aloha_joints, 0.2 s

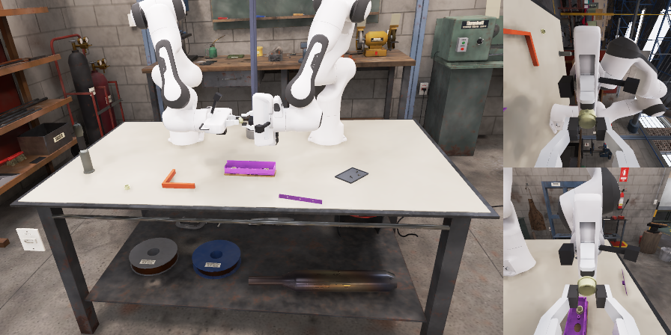R joints -13 15 35 141 106 73 23, 461 -8 240, 0 100 0, 100 0 0, 20. L joints -31 18 51 142 101 69 -67, 462 24 240, -1 -100 0, 0 0 100, 19. Camera 1770 240 674, -89 -14 -43, -13 99 -5
[-0.547, 0.322, 0.898, 2.471, 1.759, 1.211, -1.178, 0.24, -0.229, 0.257, 0.615, 2.461, 1.852, 1.280, 0.404, 0.25]

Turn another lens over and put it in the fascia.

[-0.547, 0.322, 0.898, 2.472, 1.760, 1.211, -1.178, 0.43, -0.229, 0.257, 0.615, 2.461, 1.851, 1.281, 0.405, 0.00]
